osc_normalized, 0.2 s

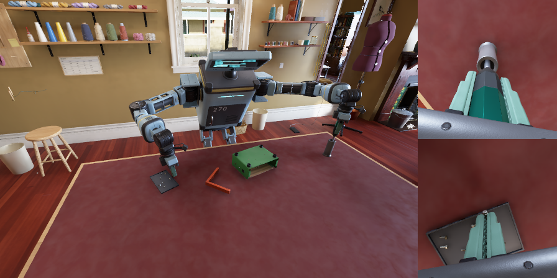R 510 -404 54, 3 13 -99, 96 27 7, 2. L 488 546 174, -1 0 -100, 80 -60 -1, 31. Base. Camera 1260 -399 688, -84 20 -51, 23 97 0

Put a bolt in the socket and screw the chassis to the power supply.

[-0.078, 0.291, 0.063, 0.338, -0.039, -0.115, 0.92, 0.000, 0.000, 0.231, 0.000, 0.000, 0.000, 0.72, 0.000, 0.000, 0.000]
